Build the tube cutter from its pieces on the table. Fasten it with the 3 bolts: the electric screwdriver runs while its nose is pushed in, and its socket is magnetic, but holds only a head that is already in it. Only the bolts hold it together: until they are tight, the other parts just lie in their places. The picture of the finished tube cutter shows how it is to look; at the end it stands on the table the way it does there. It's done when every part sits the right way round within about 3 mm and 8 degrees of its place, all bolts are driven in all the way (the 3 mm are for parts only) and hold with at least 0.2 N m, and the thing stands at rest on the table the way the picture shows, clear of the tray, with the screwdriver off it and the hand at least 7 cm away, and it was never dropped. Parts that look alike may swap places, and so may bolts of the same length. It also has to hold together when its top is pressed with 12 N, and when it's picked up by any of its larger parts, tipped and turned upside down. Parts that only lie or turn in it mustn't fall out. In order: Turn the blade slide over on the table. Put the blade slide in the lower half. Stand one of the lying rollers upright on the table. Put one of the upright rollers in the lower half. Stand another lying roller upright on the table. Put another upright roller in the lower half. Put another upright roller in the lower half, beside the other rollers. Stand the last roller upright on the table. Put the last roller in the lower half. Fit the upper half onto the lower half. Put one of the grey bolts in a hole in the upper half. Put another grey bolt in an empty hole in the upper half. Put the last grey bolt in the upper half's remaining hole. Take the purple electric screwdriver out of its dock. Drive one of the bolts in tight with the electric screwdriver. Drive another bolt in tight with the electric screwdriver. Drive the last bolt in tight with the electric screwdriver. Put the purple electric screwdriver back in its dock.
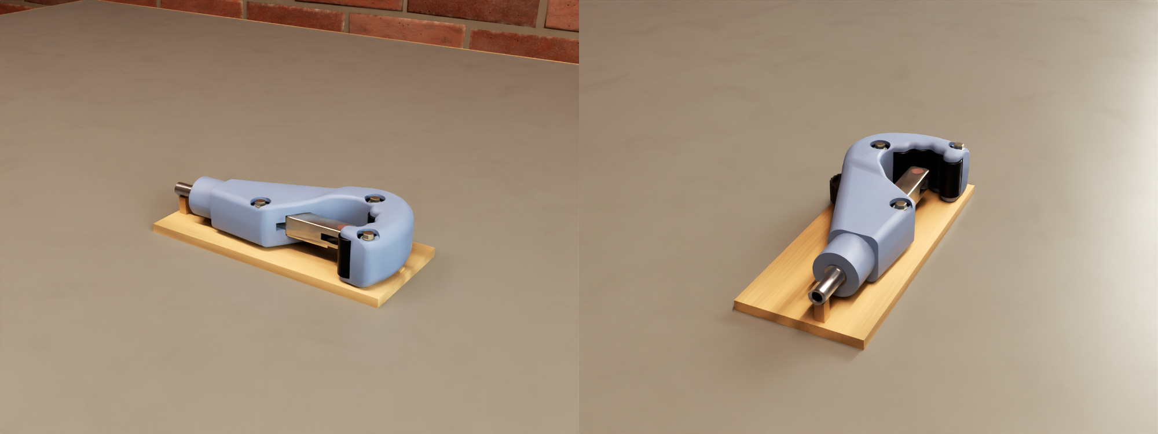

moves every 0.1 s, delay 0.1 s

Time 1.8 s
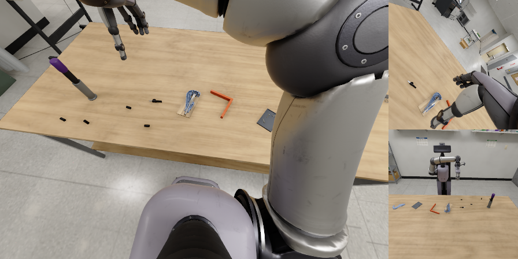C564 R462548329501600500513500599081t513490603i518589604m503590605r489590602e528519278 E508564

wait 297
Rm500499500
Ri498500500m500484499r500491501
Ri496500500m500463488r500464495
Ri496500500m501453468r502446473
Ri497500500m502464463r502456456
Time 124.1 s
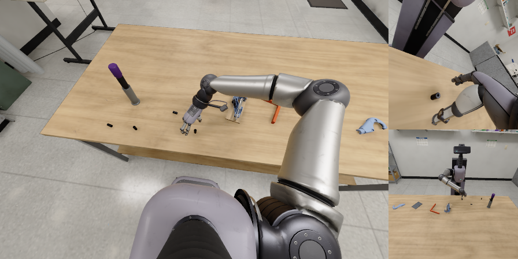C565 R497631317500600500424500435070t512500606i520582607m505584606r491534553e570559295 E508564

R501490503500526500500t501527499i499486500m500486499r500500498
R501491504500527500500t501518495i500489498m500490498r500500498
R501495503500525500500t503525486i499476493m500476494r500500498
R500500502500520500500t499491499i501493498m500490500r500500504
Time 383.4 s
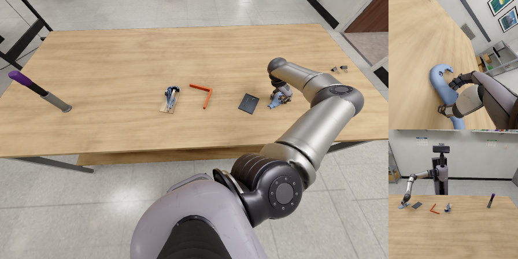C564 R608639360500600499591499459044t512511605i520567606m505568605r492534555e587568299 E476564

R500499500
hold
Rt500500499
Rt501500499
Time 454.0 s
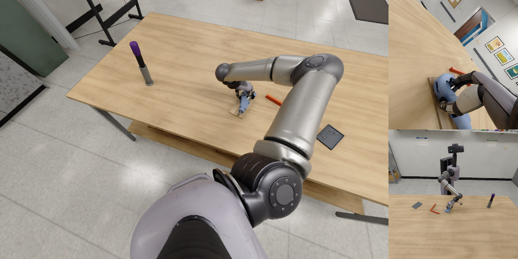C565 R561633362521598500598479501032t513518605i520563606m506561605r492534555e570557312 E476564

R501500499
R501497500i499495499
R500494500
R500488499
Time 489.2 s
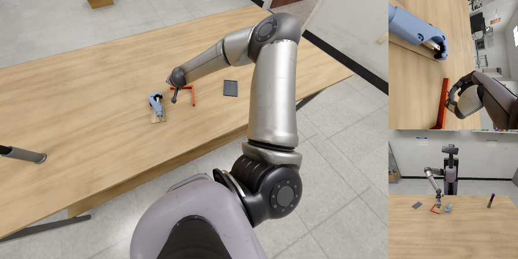C565 R476628370525591534418501557000t515533590i516545591m506537558r492535551e538541317 E476564

R480497496504484498500
R480497496504484498500
R480497496504484499500
R480497497504483499500
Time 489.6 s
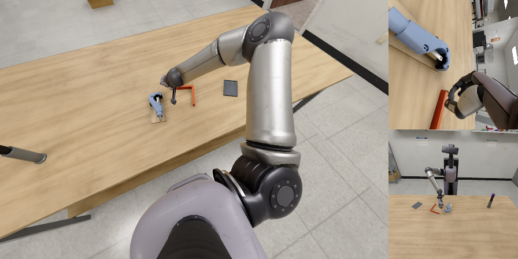C565 R469627369519588543408500540000t515533590i516545591m506537558r492535551e534541317 E476564

R480497497504483499500
R480497497504483499500
R480497497503484500500e493502502
R481498497503485500500
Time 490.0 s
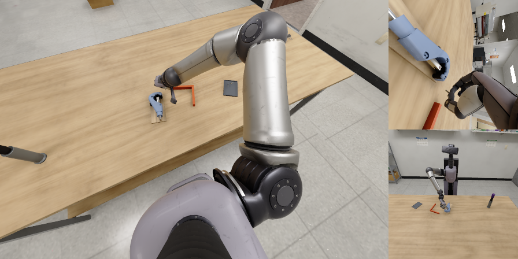C565 R461627369509586550402500518000t515533590i516545591m506537558r492535551e531541317 E476564

R483499498503486500500
R486501498503488500500
R490503499502491500500
R493504499
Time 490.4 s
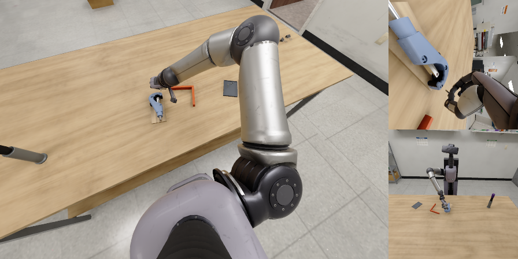C565 R456628369502585553400500504000t515533590i516545591m506537558r492535551e529543318 E476564

R496503499501497500500
hold
hold
hold
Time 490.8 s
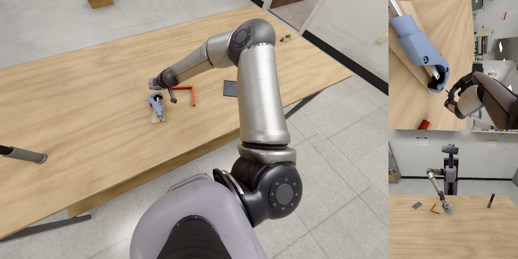C565 R455628369501584554400500503000t515533590i516545591m506537558r492535551e529544319 E476564

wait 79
R499500499
R499501499
R500503498
R500503497
R500503496
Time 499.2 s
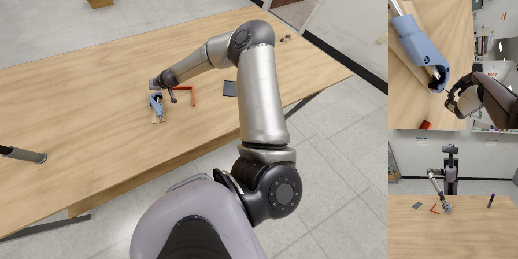C565 R455629369501584554400500503000t515533590i516545591m506537558r492535551e529545319 E476564

R499502498
R499502500
R499502501
R499502501
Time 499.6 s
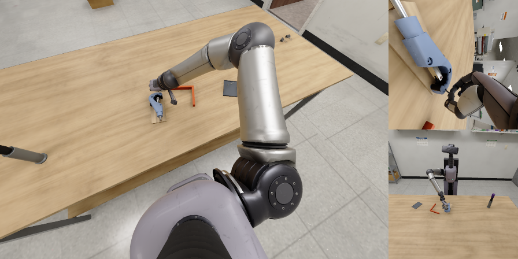C565 R455630368501584554400500503000t515533590i516545591m506537558r492535551e529546320 E476564

R500502501
R500501501
R500501501
hold
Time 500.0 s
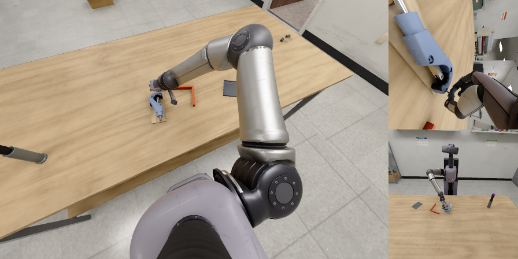C565 R455631369501584554400500503000t515533590i516545591m506537558r492535551e529547320 E476564

R499500500
R499500500
hold
R500500499
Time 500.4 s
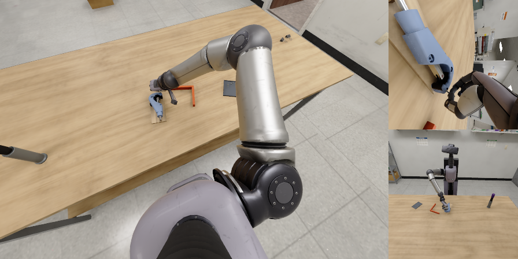C565 R455631369501584554400500503000t515533590i516545591m506537558r492535551e529547320 E476564

R501500499
R502499499
hold
R500499499
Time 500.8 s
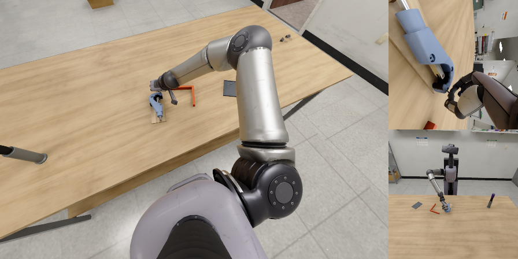C565 R455632369501584554400500503000t515533590i516545591m506537558r492535551e529547320 E476564

hold
R498500498
R498500498501500499500
R499500498503500499500
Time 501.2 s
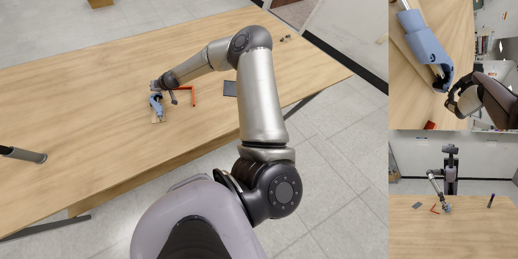C565 R455632369501584554400500503000t515533590i516544591m506537558r492535551e529547320 E476564

R499500497506500499500
R500499497509500500500e517517506
R500499497511500500500
R500498498513500500500
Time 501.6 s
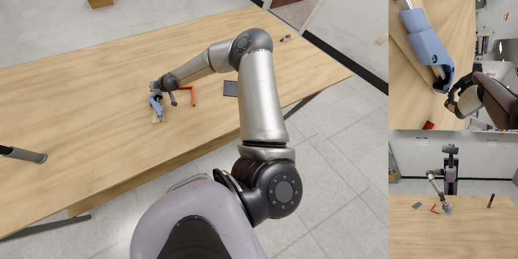C565 R455632369502580560400500503000t515533590i516544591m506537558r492535551e533551322 E476564

R499498497513500500500
R498499496513500500500
R498499496513500500500
R499499497513500500500
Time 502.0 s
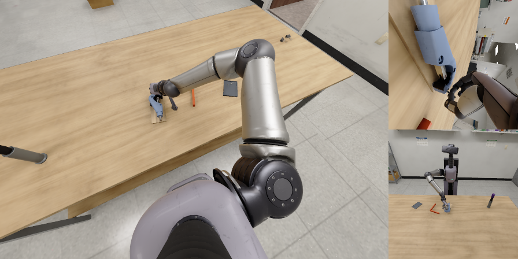C565 R455631369502570572400500503000t515533590i516544591m506537558r492535551e536557323 E476564

R501500497512500499500
R502500498512500499500
R501500498511500499500e503512502
R500500498511500500500
